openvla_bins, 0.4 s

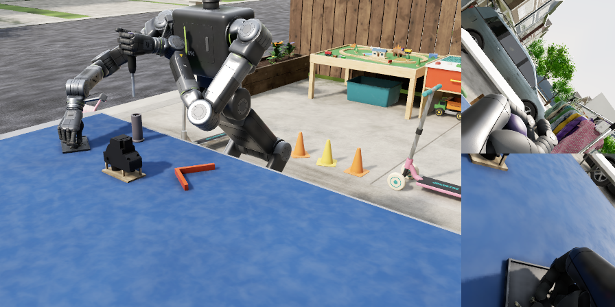R -563 -21 1817, 0 93 37, -8 37 -93, 0, tips 18 37 106, 19 57 107, 7 44 75, -10 40 66, -21 39 59. L -411 -416 1746, -98 -18 6, 10 -24 96, 0, tips 37 -64 103, 19 -34 72, 5 -33 71, -9 -30 67, -22 -31 61. Base. Camera 1423, 0 -93 -38

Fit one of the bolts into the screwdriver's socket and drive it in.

128 128 128 128 128 128 0 128 129 128 128 126 128 128 128 128 128 128 128 128 128 128 128 128 128 128 128 128 0 128 128 128 128 128 128 128 128 128 128 128 128 128 128 128 128 128 128
